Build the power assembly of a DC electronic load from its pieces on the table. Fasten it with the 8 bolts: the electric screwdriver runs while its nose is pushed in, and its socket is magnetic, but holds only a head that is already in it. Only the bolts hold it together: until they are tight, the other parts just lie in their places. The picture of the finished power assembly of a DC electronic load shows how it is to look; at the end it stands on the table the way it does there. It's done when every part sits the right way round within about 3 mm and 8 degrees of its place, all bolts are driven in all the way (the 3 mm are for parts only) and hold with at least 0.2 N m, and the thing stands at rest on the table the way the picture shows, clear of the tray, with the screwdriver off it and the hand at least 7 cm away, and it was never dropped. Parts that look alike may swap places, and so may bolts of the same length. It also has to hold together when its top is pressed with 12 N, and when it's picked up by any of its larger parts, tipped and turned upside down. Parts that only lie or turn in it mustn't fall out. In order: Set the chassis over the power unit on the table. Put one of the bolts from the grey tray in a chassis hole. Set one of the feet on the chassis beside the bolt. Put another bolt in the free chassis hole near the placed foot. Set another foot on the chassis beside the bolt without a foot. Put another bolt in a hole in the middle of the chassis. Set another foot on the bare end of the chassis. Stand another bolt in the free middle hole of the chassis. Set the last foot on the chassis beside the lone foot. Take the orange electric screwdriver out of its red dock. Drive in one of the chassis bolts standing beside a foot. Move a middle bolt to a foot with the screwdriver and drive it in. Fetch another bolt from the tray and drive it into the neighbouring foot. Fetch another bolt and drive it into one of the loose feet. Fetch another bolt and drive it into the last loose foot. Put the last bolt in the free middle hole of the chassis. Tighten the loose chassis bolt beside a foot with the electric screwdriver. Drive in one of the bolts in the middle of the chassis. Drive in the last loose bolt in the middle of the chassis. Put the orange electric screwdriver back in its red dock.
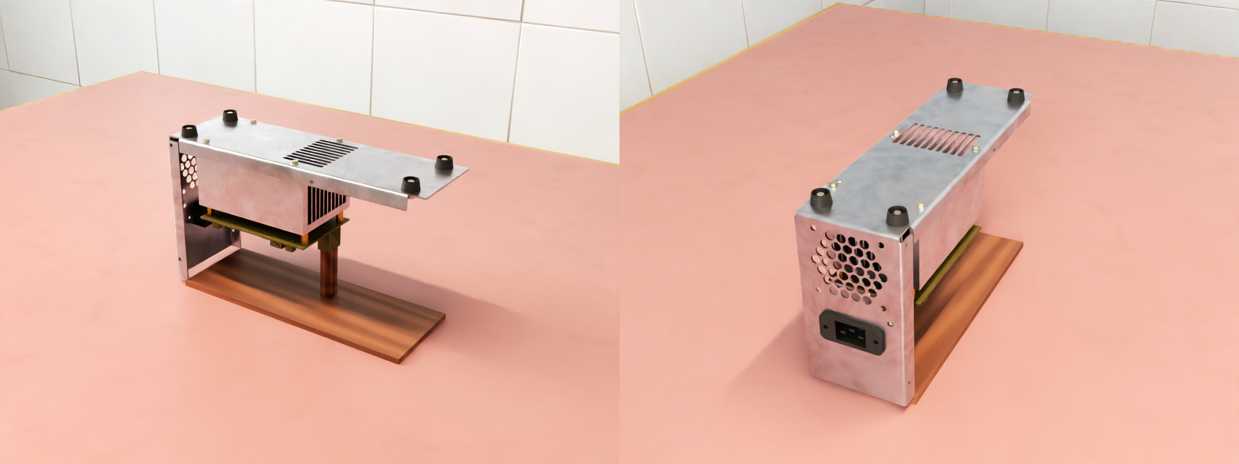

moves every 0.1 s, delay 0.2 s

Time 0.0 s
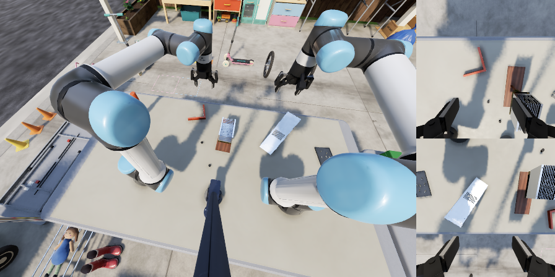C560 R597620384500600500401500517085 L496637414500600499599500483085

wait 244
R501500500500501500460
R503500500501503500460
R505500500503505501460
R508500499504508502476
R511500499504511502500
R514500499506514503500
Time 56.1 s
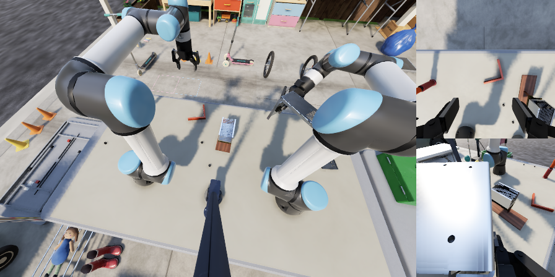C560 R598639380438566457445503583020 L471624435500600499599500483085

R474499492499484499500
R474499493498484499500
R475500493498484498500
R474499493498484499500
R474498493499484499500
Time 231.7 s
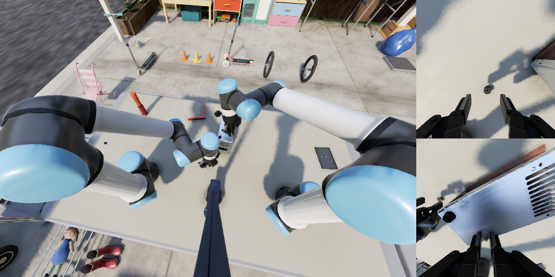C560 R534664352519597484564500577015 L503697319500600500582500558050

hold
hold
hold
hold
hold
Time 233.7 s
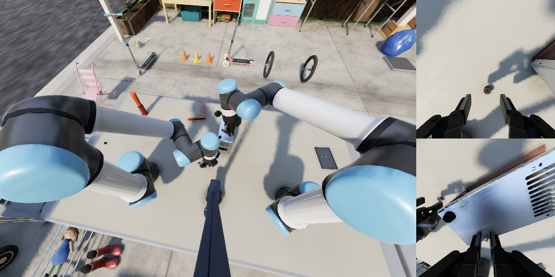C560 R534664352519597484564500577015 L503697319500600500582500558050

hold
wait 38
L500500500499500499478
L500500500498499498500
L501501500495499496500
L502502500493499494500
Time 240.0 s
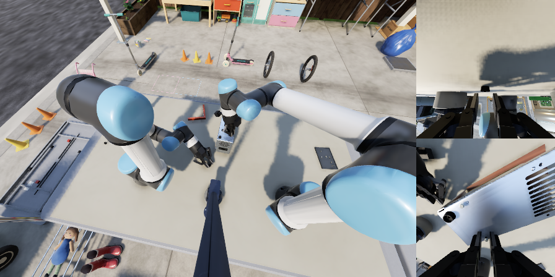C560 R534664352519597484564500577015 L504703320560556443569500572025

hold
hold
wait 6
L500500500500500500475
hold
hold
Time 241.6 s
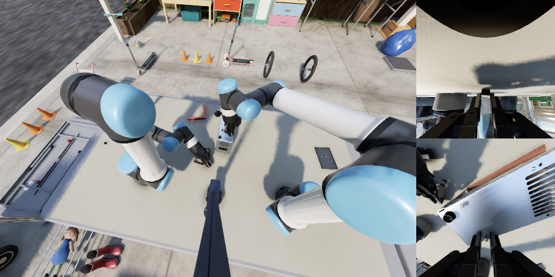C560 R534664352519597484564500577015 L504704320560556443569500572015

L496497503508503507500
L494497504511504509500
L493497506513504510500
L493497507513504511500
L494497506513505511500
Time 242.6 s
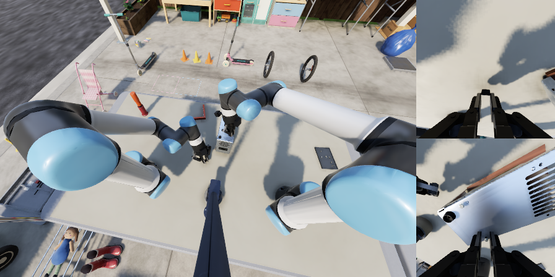C560 R534664352519597484564500577015 L497701325528590466579498561015

L492502507515505510500
L492503507516505510500
L493504506516505509500
L493503506515505509500
L493503506515505509500
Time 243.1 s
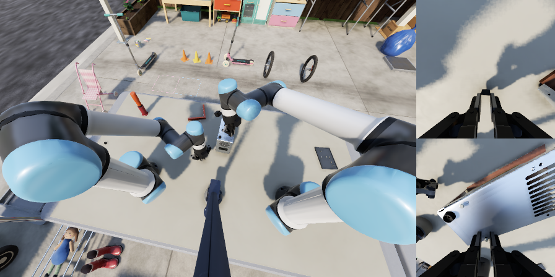C560 R534664352519597484564500577015 L493702329508599491585498553015

L493503505514505508500
L494502505512504507500
L495502504509503506500
L496502503507502505500
L497502502505502504500
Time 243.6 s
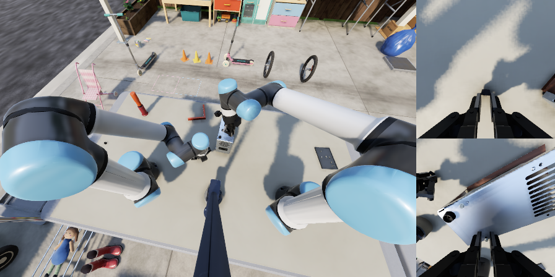C560 R534664352519597484564500577015 L490703332494599515590499545015

L498503500503501502500
L499504500
L499504500
hold
hold
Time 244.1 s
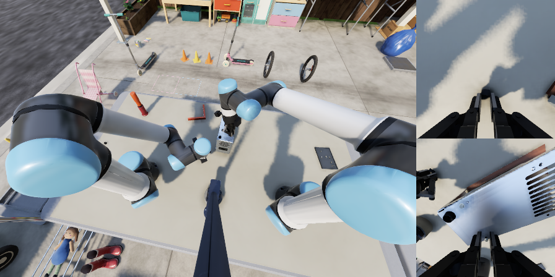C560 R534664352519597484564500577015 L488705333490597522590500543015

L500500499
hold
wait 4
L500500500500500501515
hold
hold
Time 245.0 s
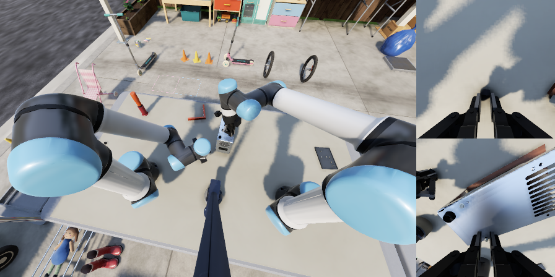C560 R534664352519597484564500577015 L488705333490597522590500543015

hold
hold
hold
hold
hold
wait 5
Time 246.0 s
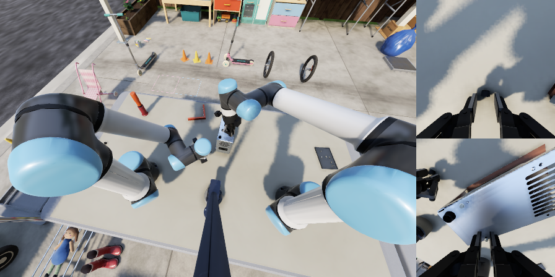C560 R534664352519597484564500577015 L488705333489597522590501543030

hold
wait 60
L500499500499500499503
L500498501497500498500
L500498501495501498494
L500497500492501497500
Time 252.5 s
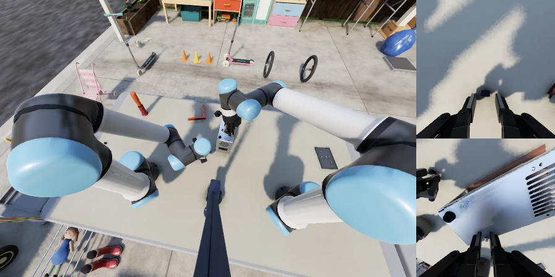C560 R534664352519597484564500577015 L488705333490598520590500543033

L499496500489501496500
L499495501487501495500
L499494501485501494500
L500494501484501494500
L500495501483501494497
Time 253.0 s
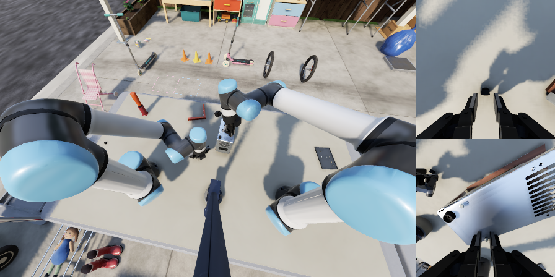C560 R534664352519597484564500577015 L488702333499600499591501541028

L500497501483501493500
L499498501483501493500
L499500502483501494500
L499501502483501494500
L500502501483501494500
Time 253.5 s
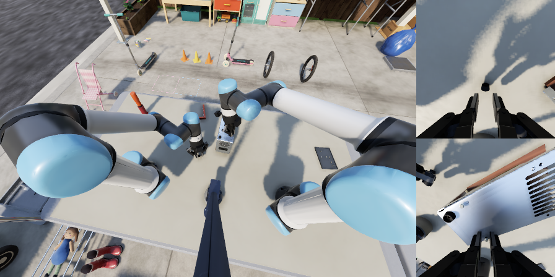C560 R534664352519597484564500577015 L488701334511594469592502538025

L500502501483501493500
L499502501483501493500
L499501502483501493500
L500501502484501494500
L499501502485501494500
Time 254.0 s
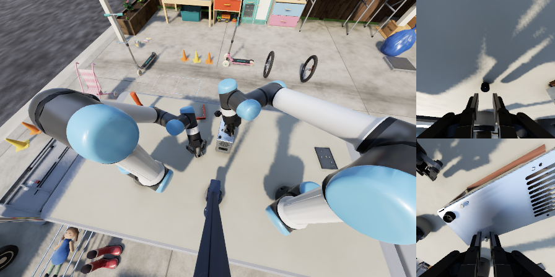C560 R534664352519597484564500577015 L488701334522578441593501536025

L499501501487501495500
L500501501489501495500
L499501501491500496500
L499502501494500498500
L500504500497500499500
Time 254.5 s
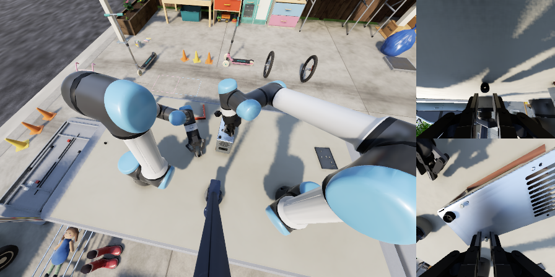C560 R534664352519597484564500577015 L487702335528560425594500535025

L500506500
L500507500499500500500
L500505500
hold
hold
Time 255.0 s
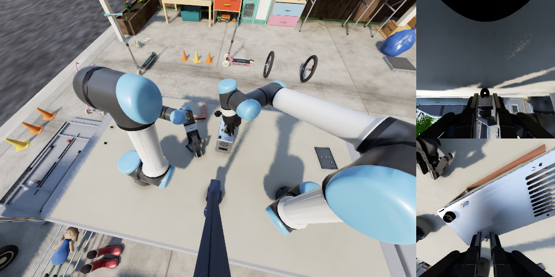C560 R534664352519597484564500577015 L487704335529557423594500535025

hold
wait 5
L500500500500500500475
hold
hold
hold
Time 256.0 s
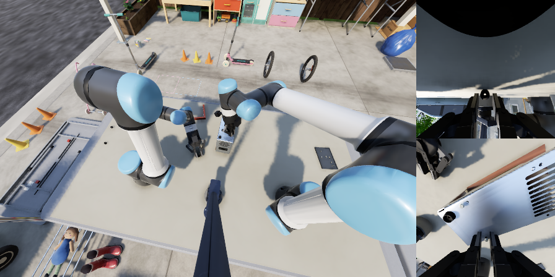C560 R534664352519597484564500577015 L487704335529557423594500535015

L500499500501500500500
L500497500502500501500
L500496500505500502500
L500497499508500503500
L501498499512500504500
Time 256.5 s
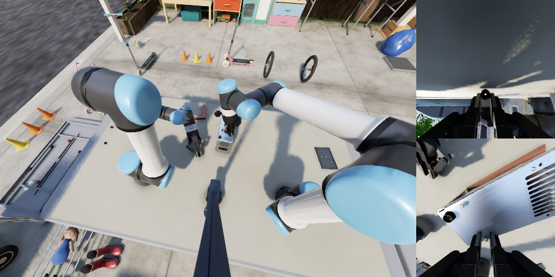C560 R534664352519597484564500577015 L487703335528560425594500535015

L501498499515500505500
L500498498517500506500
L501498499518500506500
L501499499518500506500
L501500498518500507500
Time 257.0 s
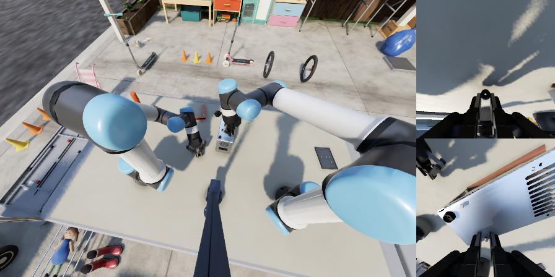C560 R534664352519597484564500577015 L487703335521578442594500535015

L500500498518500507500
L500501498518500506500
L501502498518500506500
L501503499518500506500
L501502499516500505500
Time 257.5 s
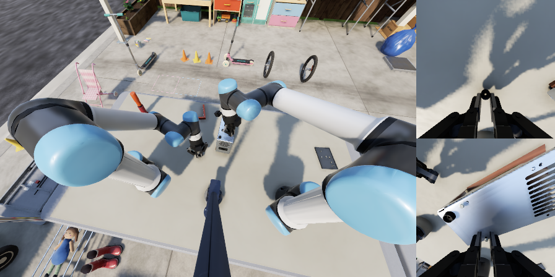C560 R534664352519597484564500577015 L488703334509596474594501535015

L500502499514500505500
L500502499511500504500
L500502499508500503500
L500502499505500502500
L500503499
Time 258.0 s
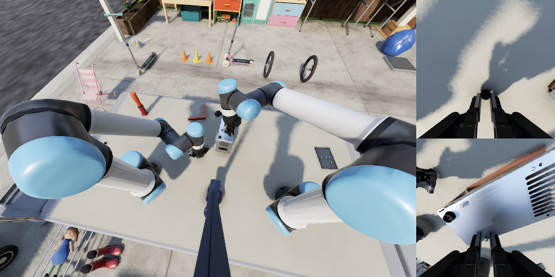C560 R534664352519597484564500577015 L488704333500600498594500535015

L500503500
hold
hold
hold
hold
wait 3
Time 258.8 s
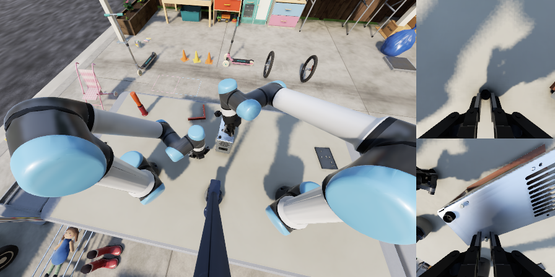C560 R534664352519597484564500577015 L488705333500600499594501535015

hold
L500500500501500500515
hold
hold
hold
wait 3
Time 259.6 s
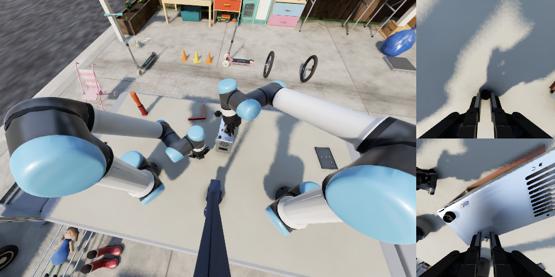C560 R534664352519597484564500577015 L488705333500600500594500535017

hold
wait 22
L499500501499500500493
L499501503
L499501504500500500500
L499502503
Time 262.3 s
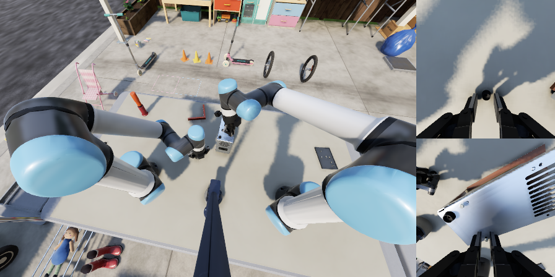C560 R534664352519597484564500577015 L488705334500600499594500535023

L500502501
L500503500
L500503499
R500500500 L500500500
hold
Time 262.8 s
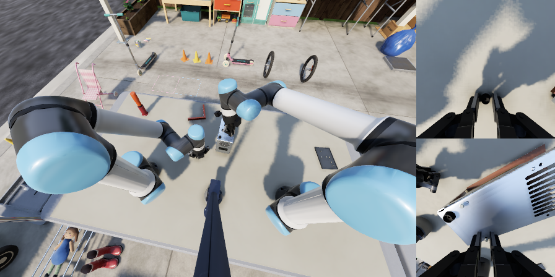C560 R534664352519597484564500577015 L488706335500600500594500535023

L500500500
hold
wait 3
L500499499
L500498499
hold
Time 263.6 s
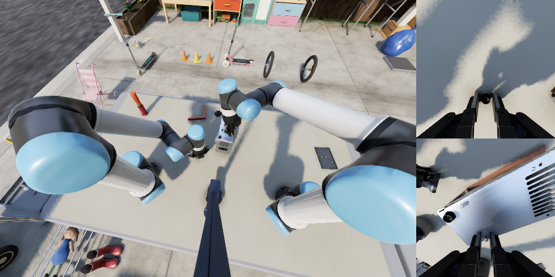C560 R534664352519597484564500577015 L488706334500600500594500535023

hold
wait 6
L500500500500500500477
hold
hold
hold
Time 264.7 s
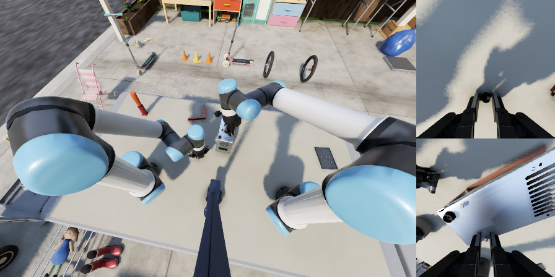C560 R534664352519597484564500577015 L488706334500600500594500535015

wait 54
R500499500 L500499500
R500493500 L500493500
R502486501500500500508 L500486500
R508481504502501500500 L501477501500501500500
R517481508504502500500 L502469501500502500500
R531485514507503501500 L504461501500504500500
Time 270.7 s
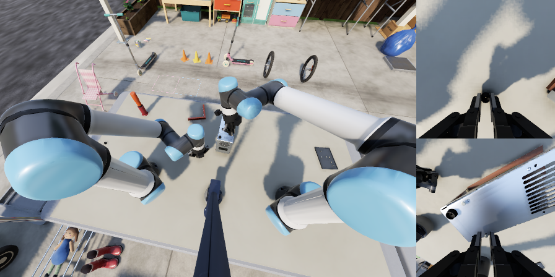C560 R535661352519597484564500577020 L488703334500600500594500535014

R542490518509504502500 L506454501500507501500
R546492521511506502500 L508448501499509501500
R547492523511506501500 L509447502499510501500
R547492523512506501500 L511448502499513501500
R546492523512505502500 L513452502500516501500
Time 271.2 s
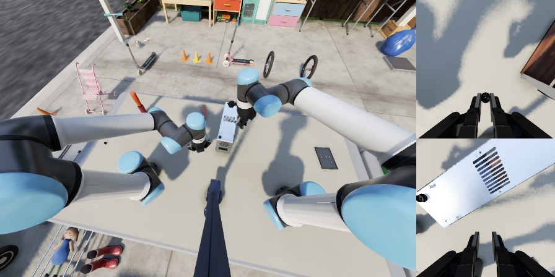C560 R552653360515599496569492572023 L490681335501600500597499525014

R546492523512505503500 L515462503500517501500
R547492523512506503500 L517471504499518501500
R548491522512506502500 L517481504499519501500
R549491521512506502500 L516486503500519500500
R549493519512506503500 L517491503500519500500
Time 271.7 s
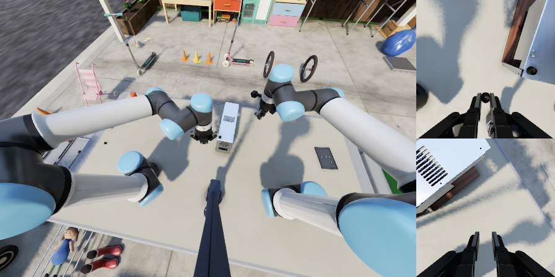C560 R577649373510598515577483561023 L497658336500600500600500497014

R549496516512506504500 L517494503500518500500
R551500513512506504500 L516497504500518500500
R553504508512505504500 L516498504500518499500
R554508501513505505500 L516500504500518499500
R551511494512506505500 L516500504500518500500
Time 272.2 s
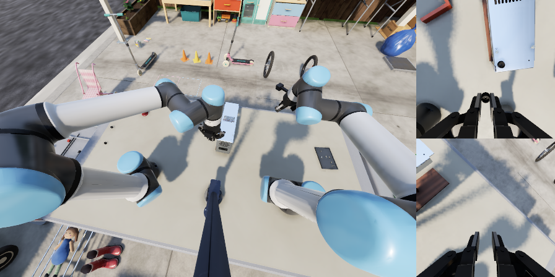C560 R607647383505593536586477546023 L507653338499600500591501459014

R550515489512506505500 L516500503500519500500
R547517485511505505500 L516500503500519500500
R545519481510505505500 L516500504500518500500
R543521478509504505500 L516500504500518500500
R539523475509504505500 L516500504500518499500
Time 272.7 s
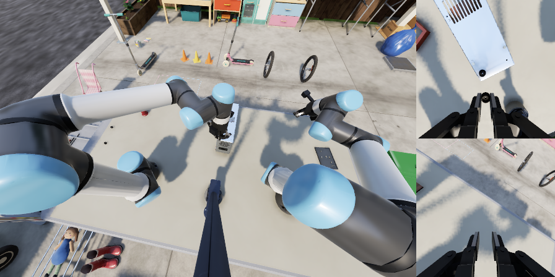C560 R631653379501584554591478534023 L515653340499600500574500433014

R536523472508504505500 L516500504500518499500
R536523471508504505500 L515500504500518500500
R537524471508503505500 L516500504500519500500
R537523472507503505500 L515501504500518499500
R539524471507503506500 L515501503500518499500
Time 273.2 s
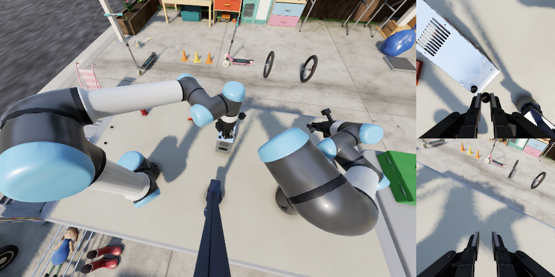C560 R653665365497574567596482524023 L524653342499600500546500411014

R539523472508503506500 L515500503500517500500
R538524472508503506500 L514502502500515500500
R537525472507503506500 L510510501500511500500
R537525472507503506500 L507517501500507500500
R537525472507502506500 L503518501500504500500
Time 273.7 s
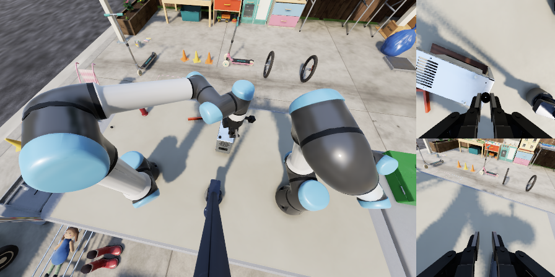C560 R675679349493561579598491516023 L532654344500600499514499401014

R536524473507502505500 L500513500
R532522477506502505500 L499506499
R526522481505502504500
R515523488503501502500
R507524494501501501500
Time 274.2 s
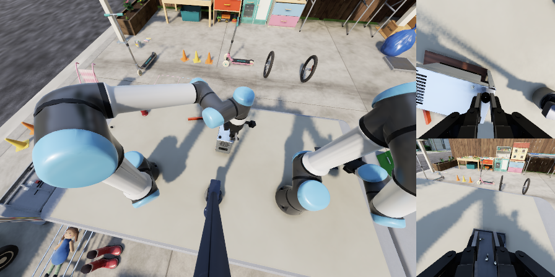C560 R692690336491550586599499512023 L533661344500600499509499400014

R502520498
R500514499
R500507500
R500502500
hold
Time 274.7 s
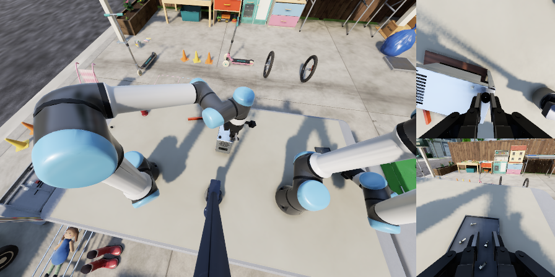C560 R697701333490547588599501511023 L533661344500600499509499400014

hold
hold
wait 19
L500501500
L500504501
L500506501
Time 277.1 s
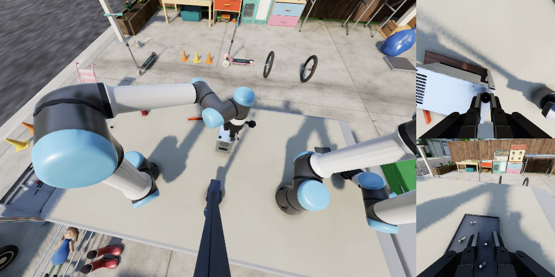C560 R697702333491547588599501510023 L533661344500600499509500400014

L500505500
L500504500
L500504500
L500503500
L499502500
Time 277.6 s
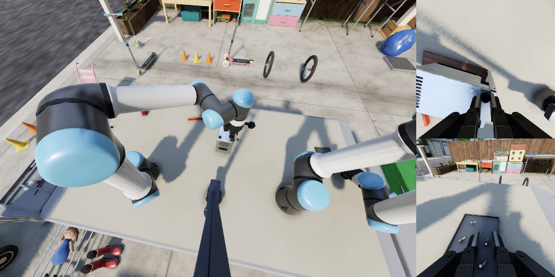C560 R697702332491547588599501510023 L533663345500600499509499400014

hold
hold
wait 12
L501500500
hold
L500500500500500500514
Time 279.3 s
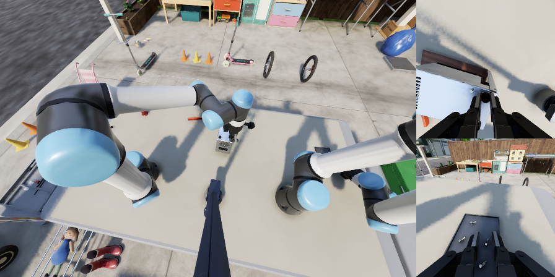C560 R697702332491547588599501510023 L533664345500600499509499400014

L500500500500500500507
hold
L500500500
hold
hold
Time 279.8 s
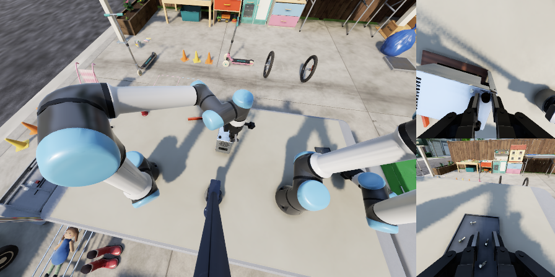C560 R697702332491547588599501510023 L533664345500600499509499400022

hold
hold
hold
hold
hold
